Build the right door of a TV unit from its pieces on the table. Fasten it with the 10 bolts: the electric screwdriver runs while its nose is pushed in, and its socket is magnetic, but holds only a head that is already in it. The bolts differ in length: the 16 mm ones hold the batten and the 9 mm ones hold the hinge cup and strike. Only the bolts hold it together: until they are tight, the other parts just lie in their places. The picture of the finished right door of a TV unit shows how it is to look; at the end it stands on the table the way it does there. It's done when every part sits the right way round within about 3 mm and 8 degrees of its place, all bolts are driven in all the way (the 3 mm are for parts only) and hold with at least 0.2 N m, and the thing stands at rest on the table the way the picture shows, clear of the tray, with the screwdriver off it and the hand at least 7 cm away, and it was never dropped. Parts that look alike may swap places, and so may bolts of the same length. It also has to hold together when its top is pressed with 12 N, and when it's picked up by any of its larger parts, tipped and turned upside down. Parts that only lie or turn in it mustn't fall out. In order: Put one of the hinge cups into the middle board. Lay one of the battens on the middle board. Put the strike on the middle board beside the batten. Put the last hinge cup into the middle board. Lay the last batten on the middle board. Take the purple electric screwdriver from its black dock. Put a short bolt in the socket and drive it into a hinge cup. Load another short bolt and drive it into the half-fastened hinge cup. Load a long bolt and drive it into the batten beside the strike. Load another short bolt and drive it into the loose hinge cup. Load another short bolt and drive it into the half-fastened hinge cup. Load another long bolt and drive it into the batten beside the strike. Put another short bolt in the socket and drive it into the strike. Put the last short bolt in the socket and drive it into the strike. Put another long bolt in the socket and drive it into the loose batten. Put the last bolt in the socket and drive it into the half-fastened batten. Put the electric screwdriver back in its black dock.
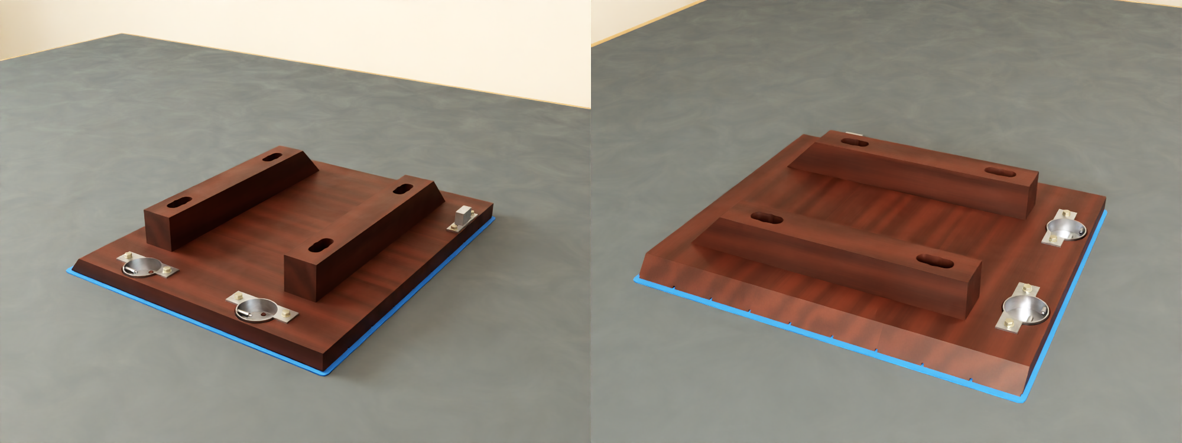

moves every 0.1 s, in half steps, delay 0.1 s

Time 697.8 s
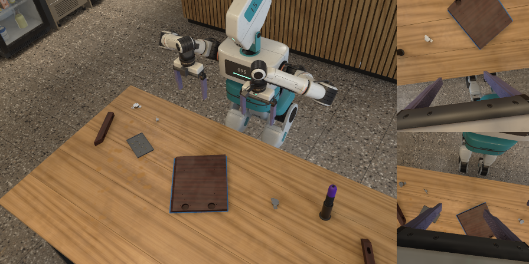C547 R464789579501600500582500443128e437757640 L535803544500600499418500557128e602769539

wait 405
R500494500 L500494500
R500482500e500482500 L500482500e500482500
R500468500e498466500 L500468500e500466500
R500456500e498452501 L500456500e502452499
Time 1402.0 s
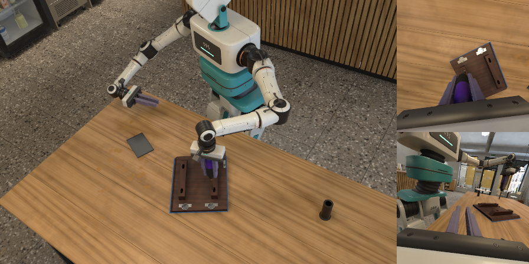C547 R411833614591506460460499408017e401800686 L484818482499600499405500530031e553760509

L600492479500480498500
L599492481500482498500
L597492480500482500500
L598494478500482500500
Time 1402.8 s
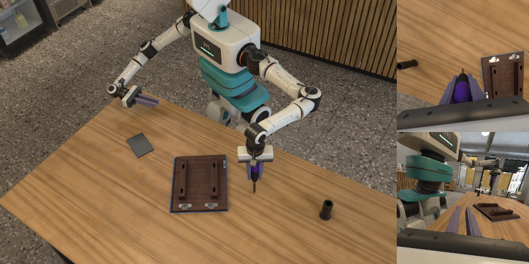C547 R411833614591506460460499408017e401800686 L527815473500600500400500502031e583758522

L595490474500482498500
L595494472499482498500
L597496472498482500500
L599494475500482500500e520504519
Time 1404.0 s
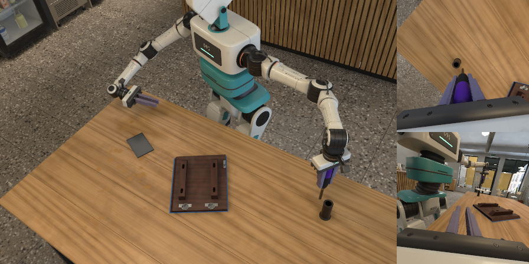C547 R411833613591506460460499408017e401801687 L591811458499600501408499462031e593758530

L520496493499496498500
hold
L500498500500500500500
L500498500
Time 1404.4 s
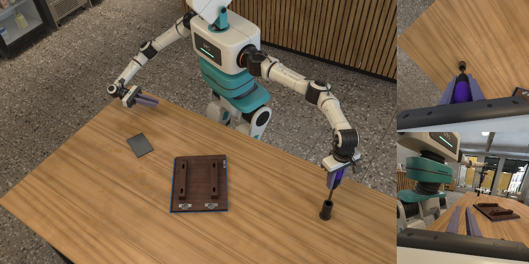C547 R411833613591506460460499408017e401801687 L597810456500600500409500458031e591758529

hold
hold
hold
hold
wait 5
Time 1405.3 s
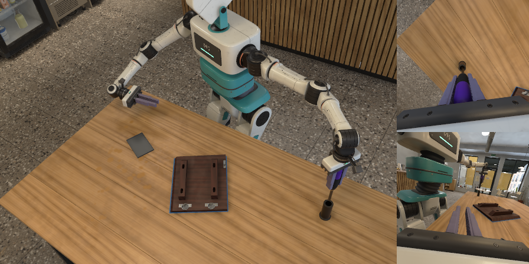C547 R411834613591506460460499408017e401801687 L597810456500600500409500458031e591758528

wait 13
L500508502
L501526502
L503544503
L506554501
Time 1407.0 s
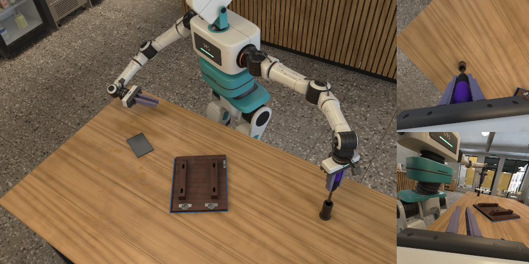C547 R411834614591506460460499408017e401801687 L597815456500600500409500458031e592758529

L504560501
L500562500
L498560500
L500556500
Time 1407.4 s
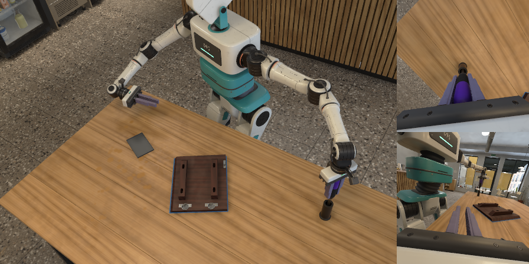C547 R411833613591506460460499408017e401801687 L598829456500600500409500458031e593758530

L502548500
L501534502
L500524502
L500524500
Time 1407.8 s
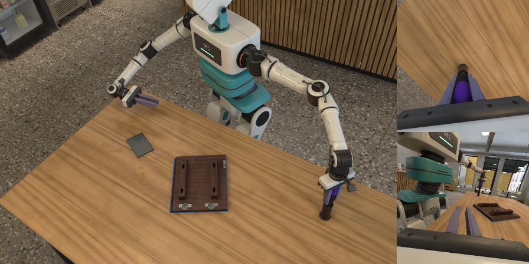C547 R411833613591506460460499408017e401801687 L598840457500600500409500458031e592759529

L500518498
hold
hold
hold
hold
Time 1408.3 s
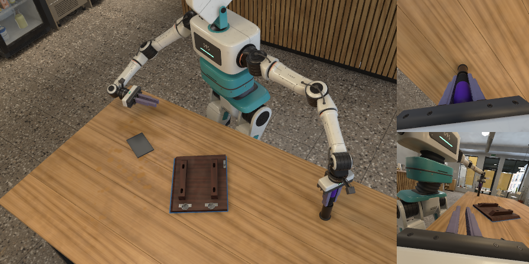C547 R411834614591506460460499408017e401801687 L598842457499600500409500458031e591759528

hold
hold
hold
L502504499500500500519
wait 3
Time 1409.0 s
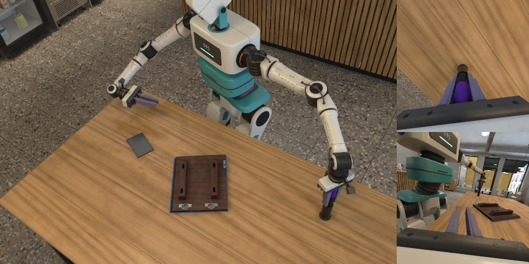C547 R411834614591506460460499408017e401801687 L598842457499600500409499458039e591760528

L500500500
L500484502
L500466502
L500448500
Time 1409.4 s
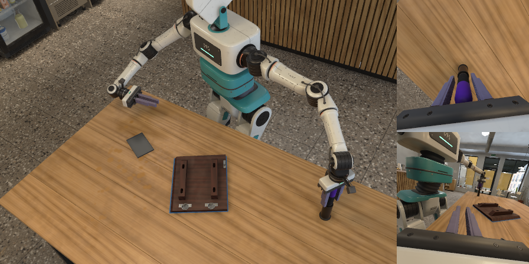C547 R411834614591506460460499408017e401801687 L598839457499600500409500458050e592759529

L500436500
L500432502
L501430504
L501428504
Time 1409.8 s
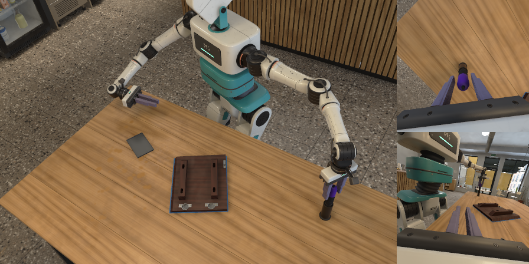C547 R411834614591506460460499408017e401801687 L598826457499600500409499458050e593758530

L500426502
L500436500
L500452500
L500472500
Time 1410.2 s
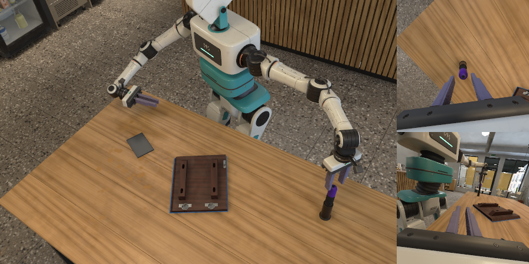C547 R411834614591506460460499408017e401801687 L598811457499600500409499458050e593756530

hold
hold
hold
hold
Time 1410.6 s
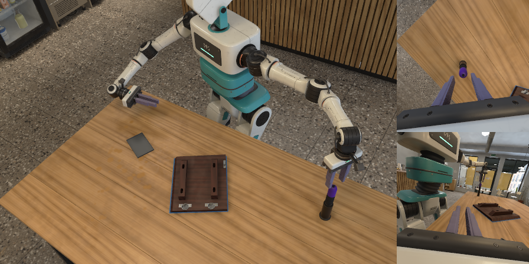C547 R411834614591506460460499408017e401801687 L598808457499600500409500458050e592756529

hold
hold
hold
hold
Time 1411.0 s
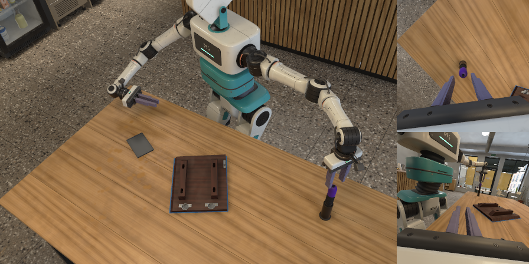C547 R411834614591506460460499408017e401801687 L598808457499600500409500458050e592756529

hold
hold
hold
hold
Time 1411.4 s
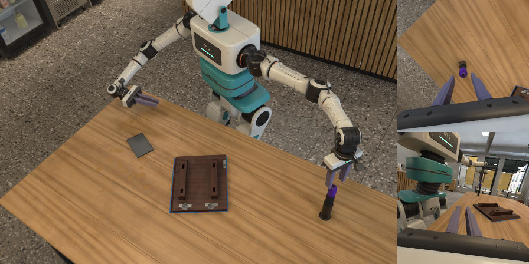C547 R411834614591506460460499408017e401801687 L598808457499600500409500458050e592756529

done
